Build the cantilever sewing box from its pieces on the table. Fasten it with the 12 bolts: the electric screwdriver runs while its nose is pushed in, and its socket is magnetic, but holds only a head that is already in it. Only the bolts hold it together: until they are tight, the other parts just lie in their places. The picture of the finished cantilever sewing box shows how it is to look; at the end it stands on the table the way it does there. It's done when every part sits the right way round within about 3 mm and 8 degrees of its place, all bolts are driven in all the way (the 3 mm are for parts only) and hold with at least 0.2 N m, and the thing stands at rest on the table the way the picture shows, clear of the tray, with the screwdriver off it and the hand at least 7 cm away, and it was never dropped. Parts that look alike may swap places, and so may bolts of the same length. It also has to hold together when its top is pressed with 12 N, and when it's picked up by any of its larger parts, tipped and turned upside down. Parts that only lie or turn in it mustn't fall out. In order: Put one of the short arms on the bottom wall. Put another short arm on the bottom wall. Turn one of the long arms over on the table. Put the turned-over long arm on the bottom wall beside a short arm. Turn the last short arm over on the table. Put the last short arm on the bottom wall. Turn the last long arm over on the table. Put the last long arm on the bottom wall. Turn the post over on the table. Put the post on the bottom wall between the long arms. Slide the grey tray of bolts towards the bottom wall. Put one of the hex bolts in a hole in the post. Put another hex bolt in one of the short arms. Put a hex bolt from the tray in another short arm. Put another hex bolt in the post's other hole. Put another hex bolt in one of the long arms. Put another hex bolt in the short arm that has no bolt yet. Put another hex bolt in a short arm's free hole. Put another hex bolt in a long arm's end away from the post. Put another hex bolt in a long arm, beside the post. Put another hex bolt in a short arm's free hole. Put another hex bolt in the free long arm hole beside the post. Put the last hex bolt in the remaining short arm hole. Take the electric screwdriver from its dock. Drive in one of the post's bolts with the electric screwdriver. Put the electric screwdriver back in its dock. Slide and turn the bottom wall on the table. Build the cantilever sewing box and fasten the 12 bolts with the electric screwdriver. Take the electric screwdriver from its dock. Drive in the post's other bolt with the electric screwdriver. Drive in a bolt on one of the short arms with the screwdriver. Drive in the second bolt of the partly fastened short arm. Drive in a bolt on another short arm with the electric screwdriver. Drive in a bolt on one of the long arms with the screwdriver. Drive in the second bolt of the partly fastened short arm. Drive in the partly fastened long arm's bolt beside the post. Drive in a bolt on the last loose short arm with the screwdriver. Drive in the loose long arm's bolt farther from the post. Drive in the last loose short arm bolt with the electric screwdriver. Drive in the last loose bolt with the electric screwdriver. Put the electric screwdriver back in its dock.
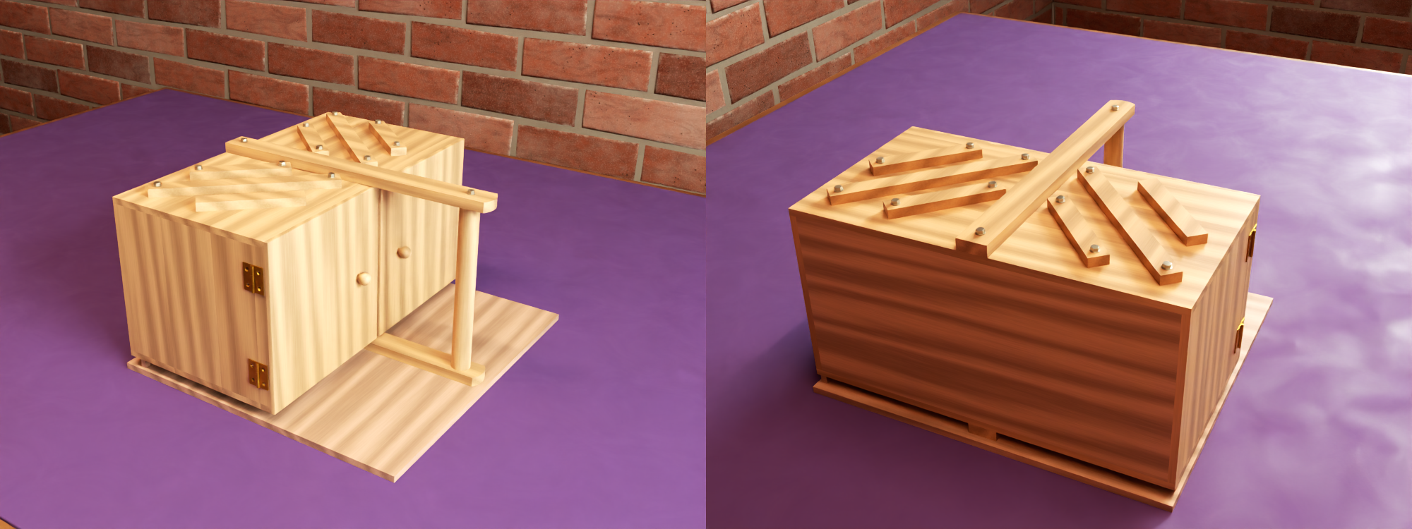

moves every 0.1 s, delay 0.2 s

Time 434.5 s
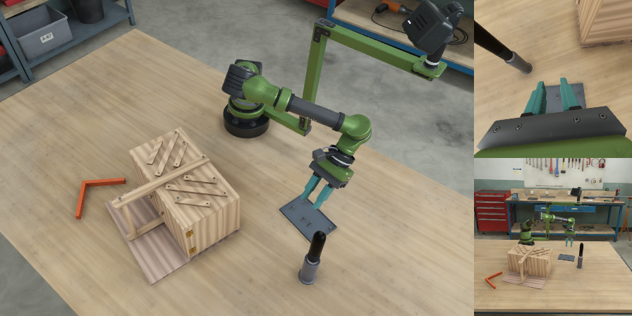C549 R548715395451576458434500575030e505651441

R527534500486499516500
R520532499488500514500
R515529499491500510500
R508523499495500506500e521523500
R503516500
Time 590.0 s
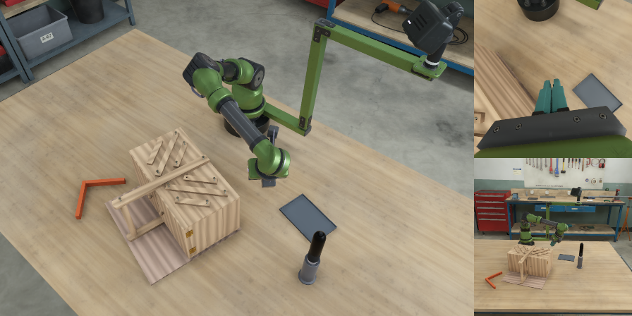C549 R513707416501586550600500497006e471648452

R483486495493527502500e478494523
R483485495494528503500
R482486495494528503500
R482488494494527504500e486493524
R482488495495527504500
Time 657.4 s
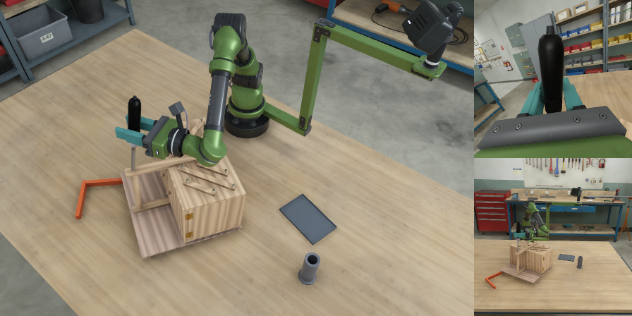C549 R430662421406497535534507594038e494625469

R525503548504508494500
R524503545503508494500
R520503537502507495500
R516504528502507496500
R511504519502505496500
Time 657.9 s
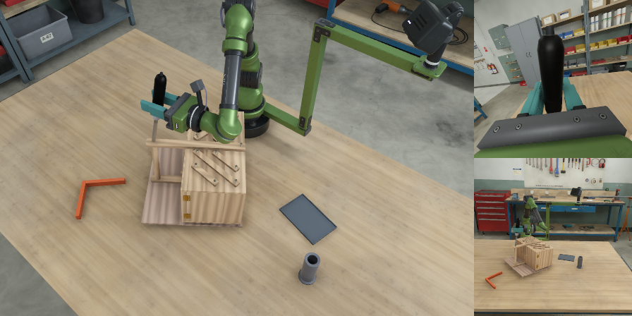C549 R441663445411498546546504589038e500618482

R508503511502503496500
hold
hold
R503501502
hold
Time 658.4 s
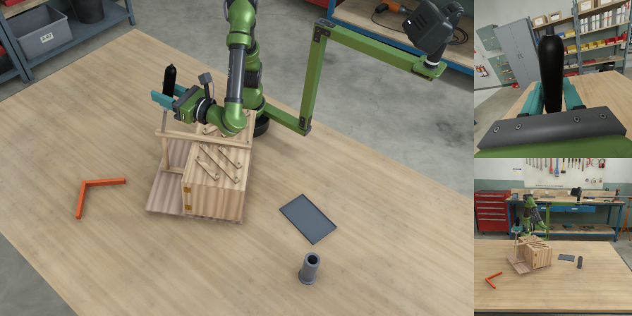C549 R444664451414498551550504586038e500618484

hold
hold
hold
hold
hold
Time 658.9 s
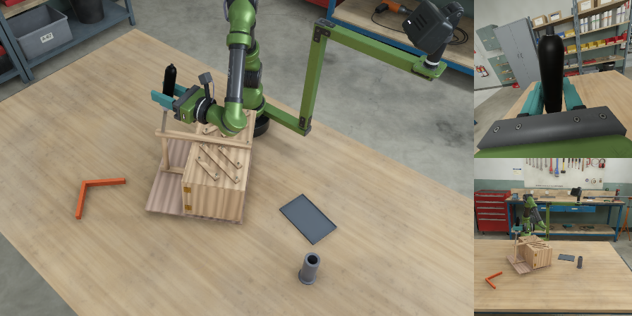C549 R444664451414498551550504586038e500618484

hold
R503502501
R503504501
R503505500
R504505500
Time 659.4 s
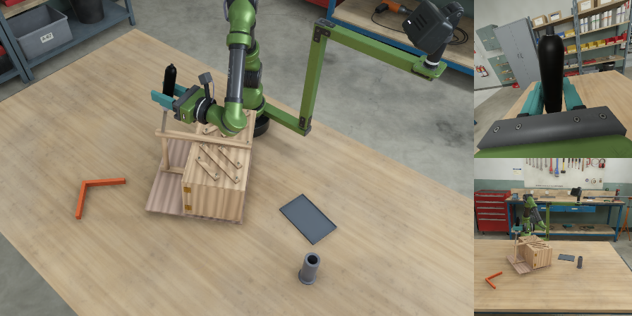C549 R444664451414498551551504586038e500618483

R505505500
R505505501
R505505501
R505506501
R505506501
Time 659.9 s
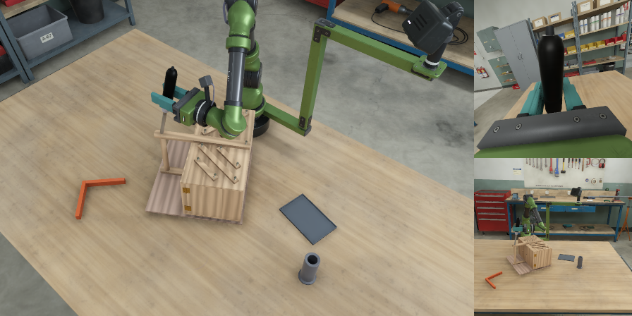C549 R444665451414497551551505586038e500618482

R505506502
hold
R504504502
hold
hold
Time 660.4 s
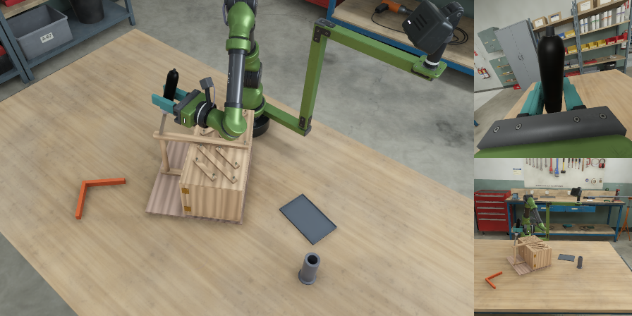C549 R444667451414497550550506586038e500619481

hold
hold
hold
hold
hold
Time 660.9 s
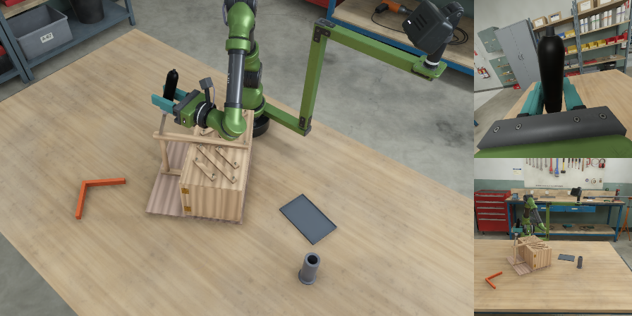C549 R444667451414497550550506586038e500619481

hold
hold
R505502502
R505500502
R505498502
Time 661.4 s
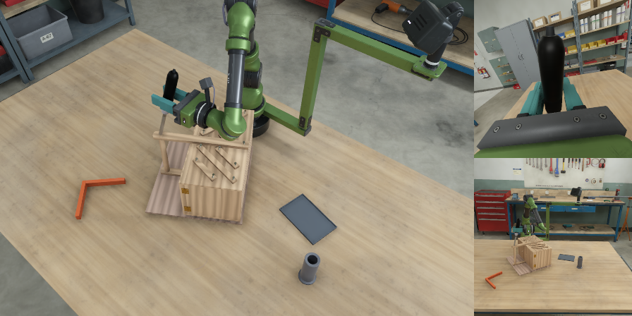C549 R444667451414497550550506586038e500619481

R504497502
R503497502
R503497502
R501496500
R500497500
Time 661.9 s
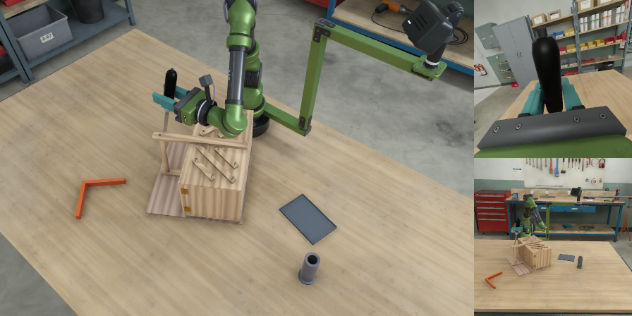C549 R445666452414500551551501586034e501618484

R500498500
hold
hold
hold
hold
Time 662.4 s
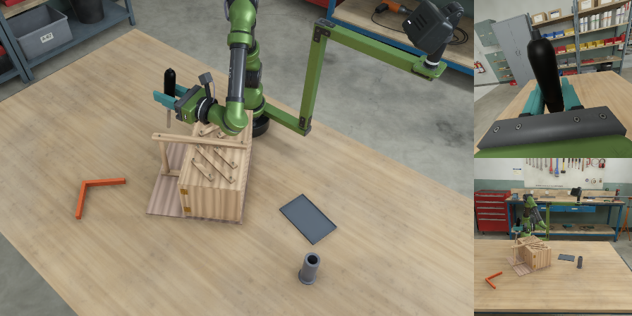C549 R445665452414500551551500586034e501618484

hold
hold
hold
hold
hold
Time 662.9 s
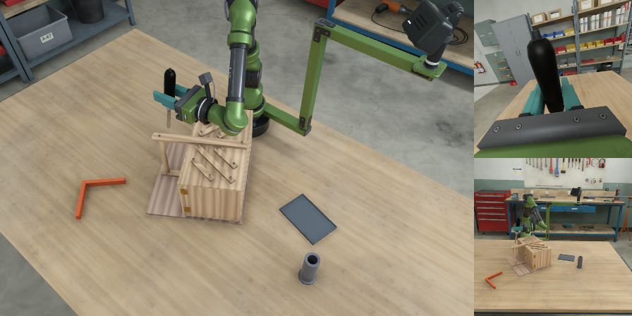C549 R445665452414500551551501586034e501618484

hold
hold
hold
hold
hold
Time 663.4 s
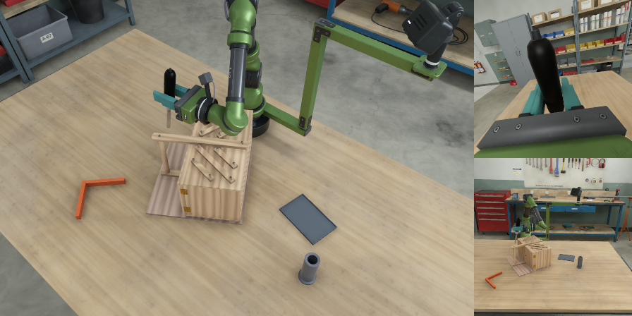C549 R445665452414500551551501586034e501618484

hold
hold
hold
hold
hold
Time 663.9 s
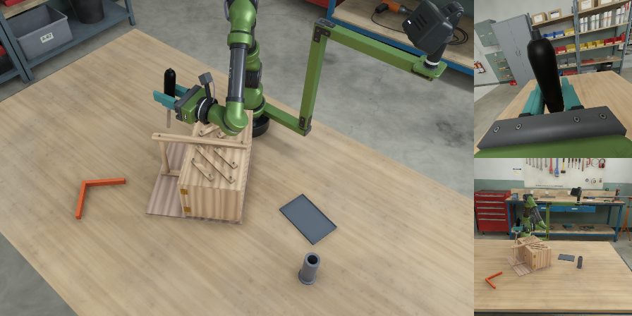C549 R445665452414500551551501586034e501618484

hold
hold
hold
hold
hold
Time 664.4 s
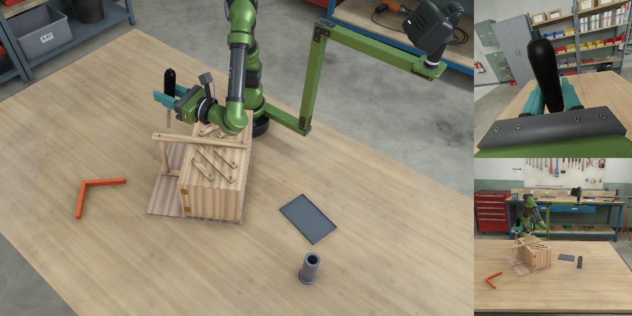C549 R445665452414500551551501586034e501618484

hold
hold
hold
hold
hold
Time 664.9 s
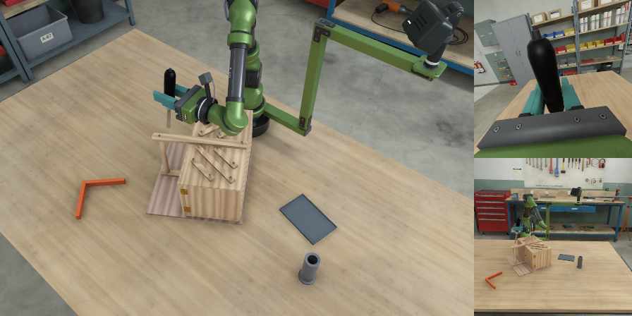C549 R445665452414500551551501586034e501618484

hold
hold
hold
R499500500499500500500
R497500500498500499500
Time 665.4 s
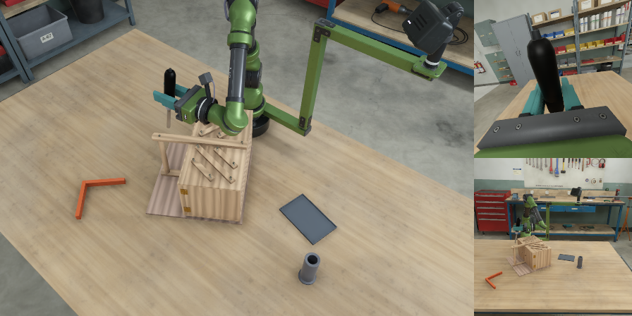C549 R445665452414500551551501586034e501618484

R496501501497500499500
R496502501497500499500
R498502501498500499500
R499502500
R500503500
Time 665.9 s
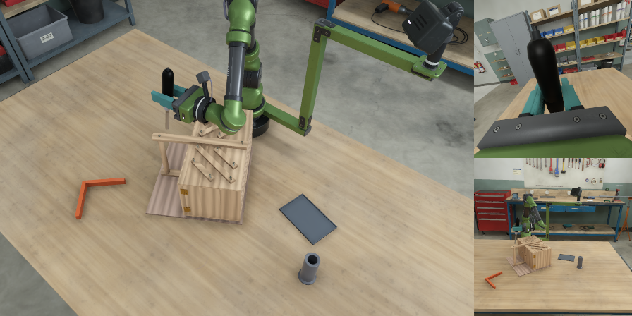C549 R443665452414503551551503586034e500617485

R501503500
R501503500
R501503501
R500502501e496501499
R500502500
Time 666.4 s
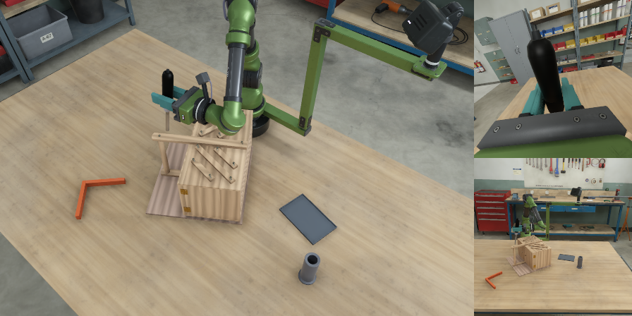C549 R444667452414504551551503586034e500618484

R500502500
hold
R500501500
hold
hold
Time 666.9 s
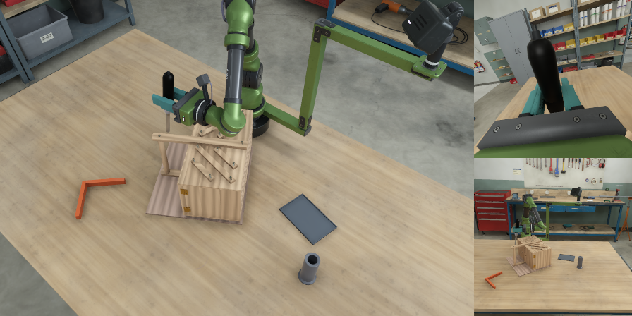C549 R444668452414504551551503586034e499618484

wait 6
R500499500
R500498500
R500497500
R500495499
R500494499
R500494500
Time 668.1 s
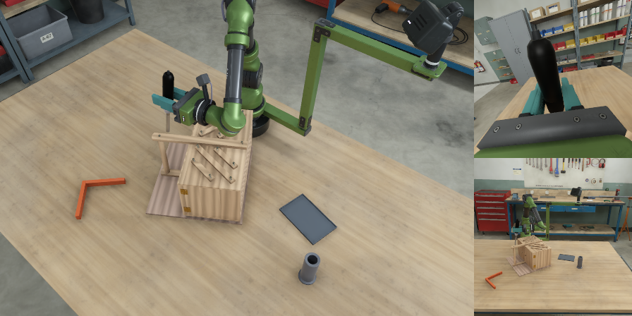C549 R444668452414504551551503586034e499618484

R500495501
R500496501
R500497500
hold
hold
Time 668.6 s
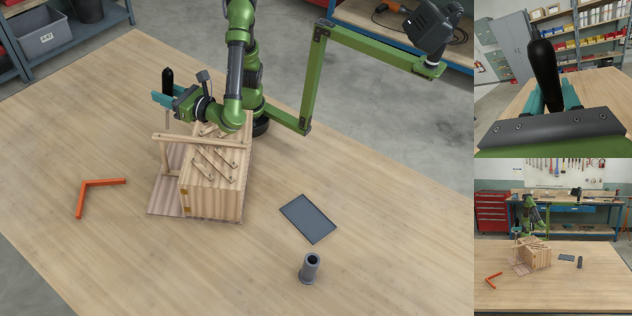C549 R444665452414504551551503586034e500617486

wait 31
R500501500
R500502500
R500502500
R500503500
R500503500
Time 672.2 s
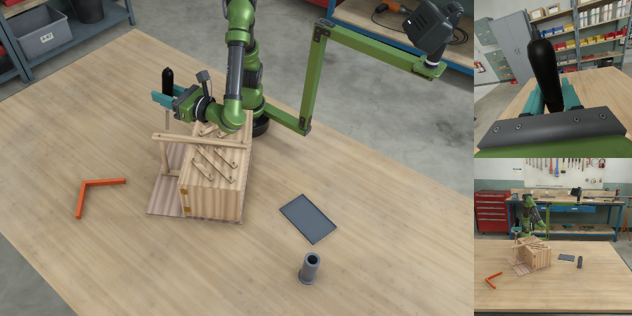C549 R444666452414504551551503586034e499617485

R500503500
R500503500
R500503501
R500503501
hold
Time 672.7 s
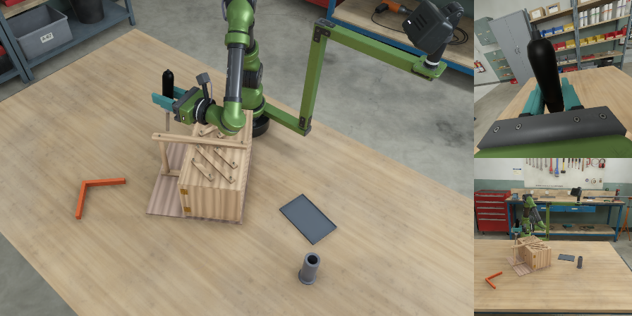C549 R444667452414504551551503586034e499618484

R500502500
hold
hold
hold
hold
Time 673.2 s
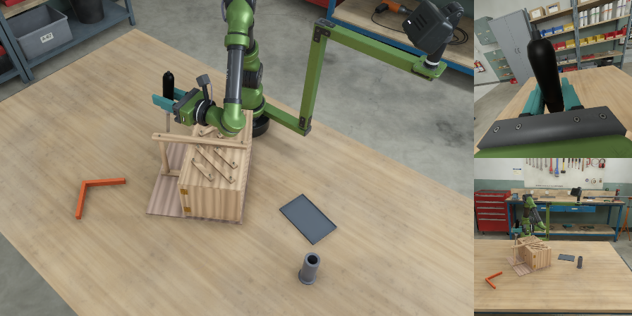C549 R444668452414504551551503586034e499618484

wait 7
R500498499
R500496499
R500495499
R500494500
R500494500
R500495500
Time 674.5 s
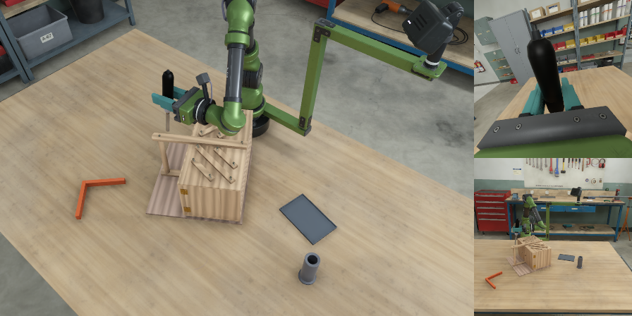C549 R444666452414504551551503586034e499618485

R500496500
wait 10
R500499500
hold
hold
hold
hold
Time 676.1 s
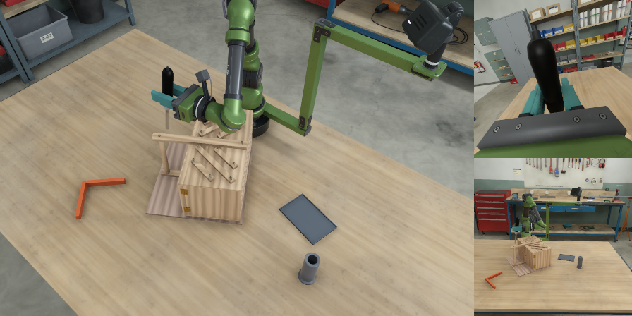C549 R444665452414504551551503586034e500617486

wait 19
R500500500
R500501500
R500502500
R500502500
R500503500
R500504500
R500503500
R500503500
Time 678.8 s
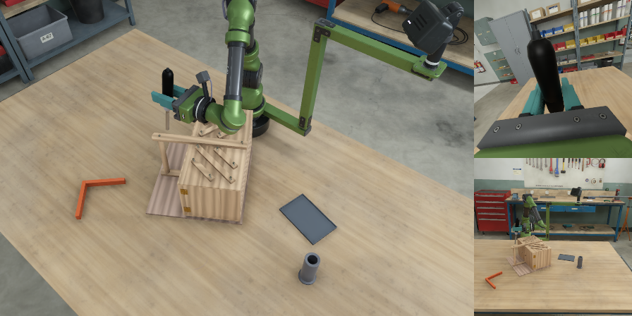C549 R444666452414504551551503586034e499618485

R501503501
R501502501
R500502500
hold
hold
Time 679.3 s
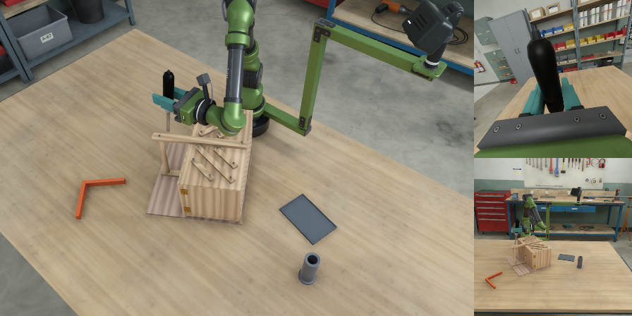C549 R444668452414504551551503586034e499618484

R500500500
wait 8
R500498500
R500497500
R500495500
R500494500
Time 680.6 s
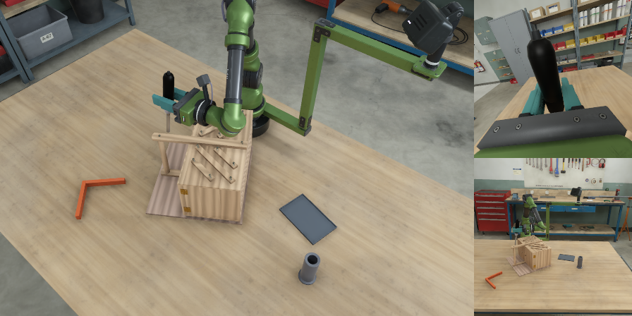C549 R444668452414504551551503586034e499618484

R500494500
R500495500
R500496500
hold
hold
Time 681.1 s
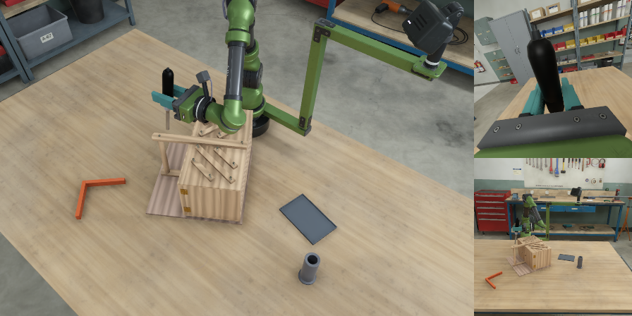C549 R444666452414504551551503586034e500617485

R500499500
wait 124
R500499500
R500497500
R500493499
R501489498500499500500
R505485494500496500500
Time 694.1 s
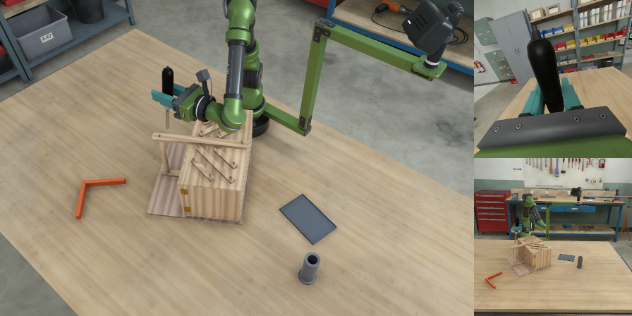C549 R444664452414504551551503586034e500617486

R510484488500491499500
R517484480500486499500
R524486473500483498500
R529491467500482498500
R533496463499483498500
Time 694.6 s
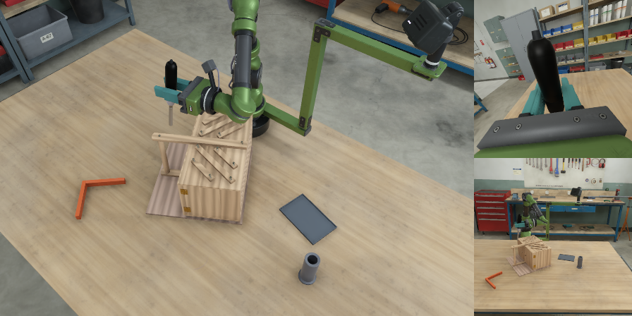C549 R448657447408505540540503592034e503616492

R535499461500484498500
R536501461500485499500
R537502461500486499500
R537503461500487499500
R536504461500487499500
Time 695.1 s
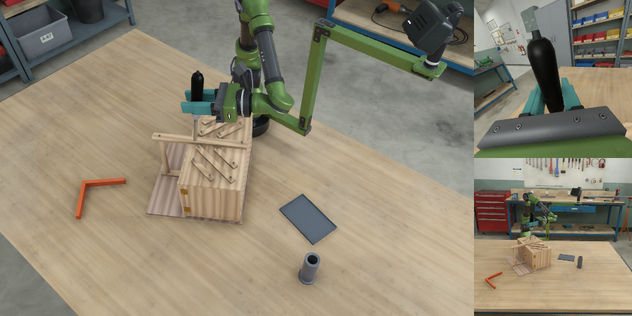C549 R468655425401508507507502600034e506617487

R536505461500488498500
R535505461500488498500
R536506461501488499500e506511475
R536507461501488499500
R535508460500488499500
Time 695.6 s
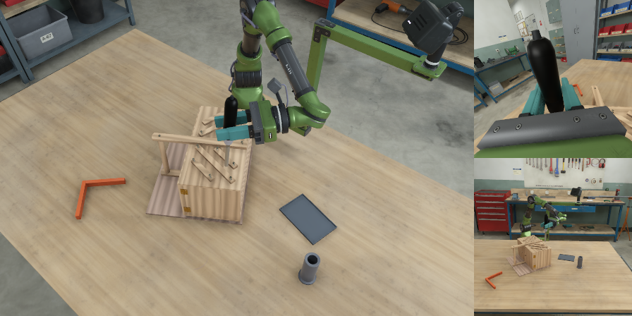C549 R486657406402511487487502599034e510620477

R536509460500487499500
R536510461501487499500
R537510461501487499500
R538511461501487499500e510519477
R537512461501486499500
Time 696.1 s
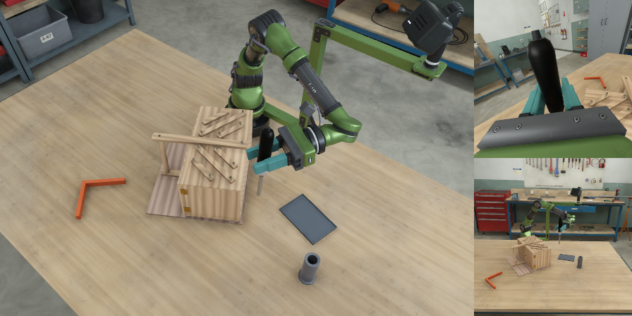C549 R508663383408514463463501593034e517630461

R535513462500485499500
R535516463500483499500
R534519465501481499500
R531523469502482499500e496515485
R524526475501484499500
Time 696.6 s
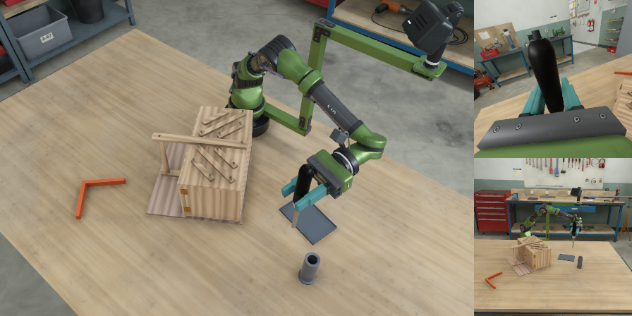C549 R526670365420516442442501581034e522639452

R516526482501488499500
R509524491501492499500
R503520497500496500500
R501514499
R500507500
